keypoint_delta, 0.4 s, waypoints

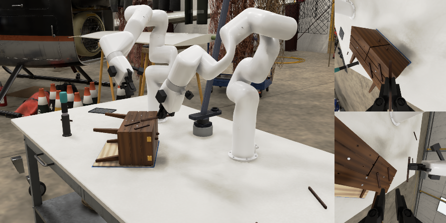R -165 347 1579, 41 71 -58, 41 -71 -57, 20. L -24 406 1402, -33 83 46, 46 56 -69, 4. Camera 635, 0 27 96, 100 2 0

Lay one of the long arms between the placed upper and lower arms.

R500500500 L462472591479475530484475520
